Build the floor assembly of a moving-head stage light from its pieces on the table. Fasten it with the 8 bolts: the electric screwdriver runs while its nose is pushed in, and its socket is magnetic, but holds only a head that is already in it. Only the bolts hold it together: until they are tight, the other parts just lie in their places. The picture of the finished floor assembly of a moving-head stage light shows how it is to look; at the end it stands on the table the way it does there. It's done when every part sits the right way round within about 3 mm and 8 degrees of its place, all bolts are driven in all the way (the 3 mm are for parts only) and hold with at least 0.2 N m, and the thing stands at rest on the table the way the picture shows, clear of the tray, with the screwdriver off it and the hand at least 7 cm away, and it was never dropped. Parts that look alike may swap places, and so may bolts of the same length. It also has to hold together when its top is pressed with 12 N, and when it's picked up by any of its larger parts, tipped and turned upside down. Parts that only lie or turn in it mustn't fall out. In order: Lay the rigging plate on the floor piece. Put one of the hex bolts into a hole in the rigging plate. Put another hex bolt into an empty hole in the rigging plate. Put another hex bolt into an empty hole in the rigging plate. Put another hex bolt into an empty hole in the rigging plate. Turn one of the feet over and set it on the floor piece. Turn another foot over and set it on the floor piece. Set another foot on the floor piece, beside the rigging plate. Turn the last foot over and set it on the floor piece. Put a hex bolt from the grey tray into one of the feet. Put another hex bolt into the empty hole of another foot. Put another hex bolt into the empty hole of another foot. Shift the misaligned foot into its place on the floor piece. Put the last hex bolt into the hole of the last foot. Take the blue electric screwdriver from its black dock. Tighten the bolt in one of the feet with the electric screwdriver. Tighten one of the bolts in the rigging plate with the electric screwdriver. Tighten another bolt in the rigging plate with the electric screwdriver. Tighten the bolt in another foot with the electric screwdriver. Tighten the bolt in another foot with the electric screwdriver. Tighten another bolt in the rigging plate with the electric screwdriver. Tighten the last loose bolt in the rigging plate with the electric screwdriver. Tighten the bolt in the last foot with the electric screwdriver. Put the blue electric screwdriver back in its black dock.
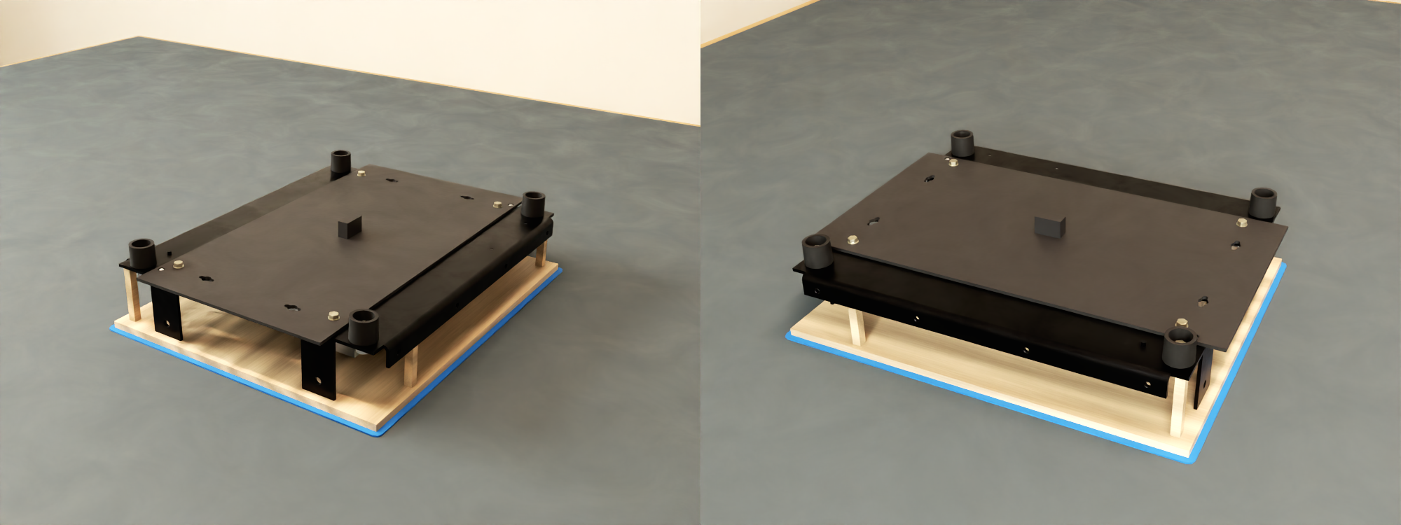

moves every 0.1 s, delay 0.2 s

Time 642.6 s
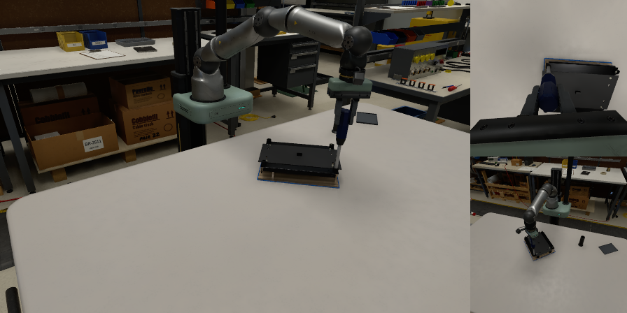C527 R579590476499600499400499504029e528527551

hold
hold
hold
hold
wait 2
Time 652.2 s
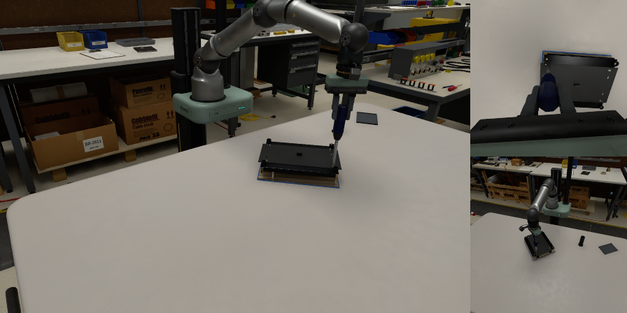C527 R579589483499600500400499504029e527520556

R501503500
R501502500
R500501500
R500500500
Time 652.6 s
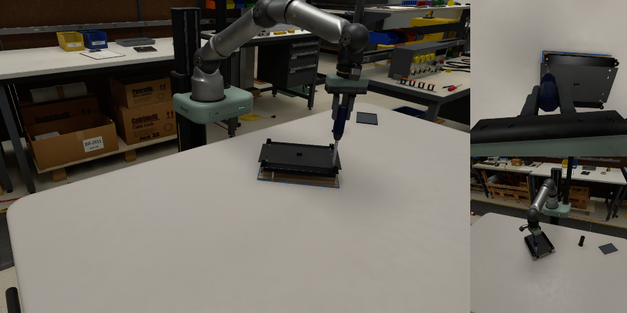C527 R579589483499600500400499504029e527520556

hold
R500502501
hold
hold
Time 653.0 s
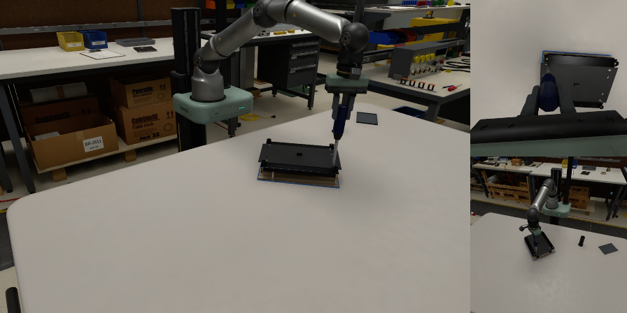C527 R579588483499600500400499504029e527520556

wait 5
R500501500
R500499500
R500496500
R500492500
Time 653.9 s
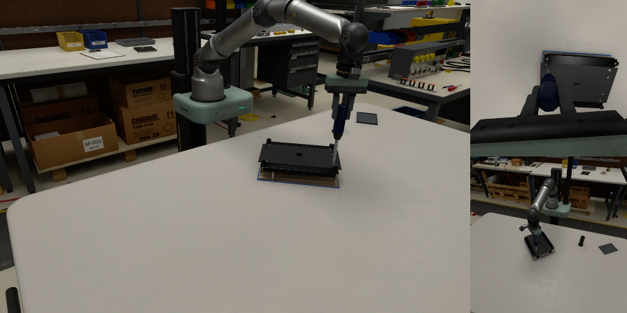C527 R579588483499600499400499504029e527519556

R500490502
R500492505
R500495506
R500497503
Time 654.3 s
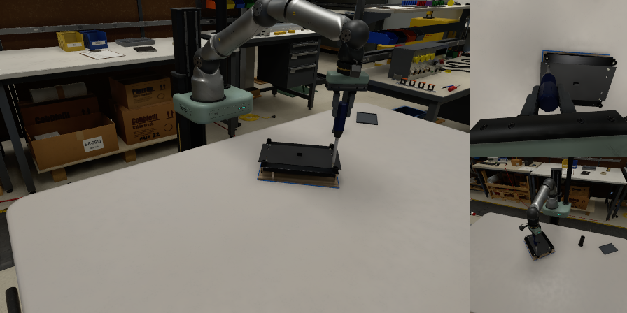C527 R579586483499600500400499504029e526519557

hold
hold
hold
hold
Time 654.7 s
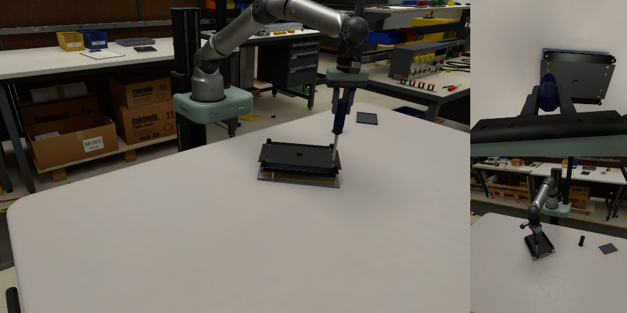C527 R579585485499600500400499504029e526517558

hold
hold
hold
hold
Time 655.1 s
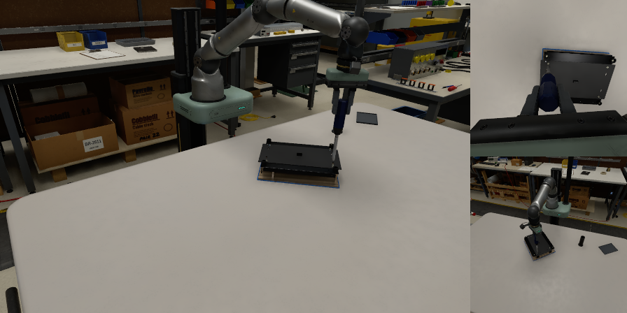C527 R579585485499600500400499504029e526517558

hold
hold
hold
hold
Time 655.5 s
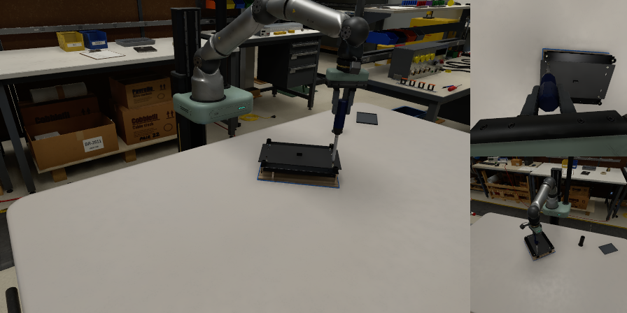C527 R579585485499600500400499504029e526517558

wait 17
R500500499
R500503497
R500505496
R500506496
R500504498
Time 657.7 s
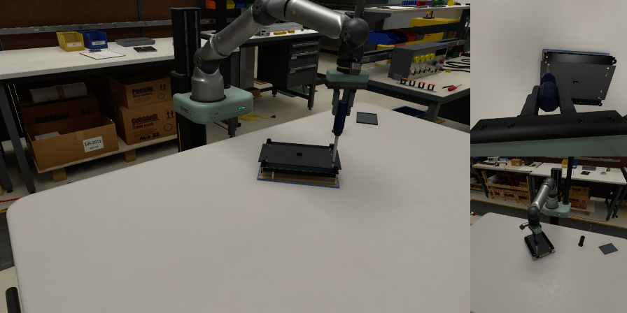C527 R579586484499600500400499504029e526518557

hold
hold
hold
hold
hold
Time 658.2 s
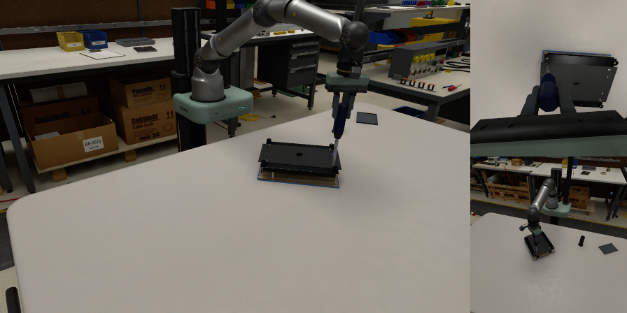C527 R579588483499600500400499504029e526519556

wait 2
R500500499
R500501499
R499502500
R499502500
R500501500
R500502500
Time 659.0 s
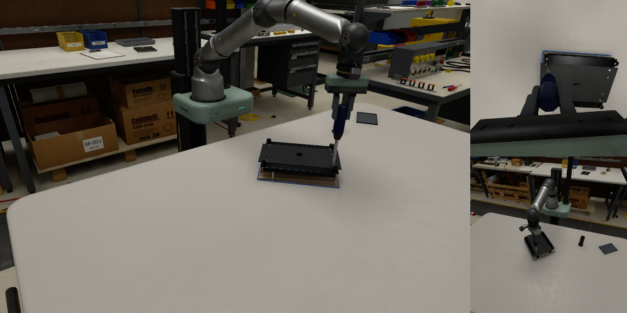C527 R579588483499600499400499504029e526519556

R500504500
R500505500
hold
hold
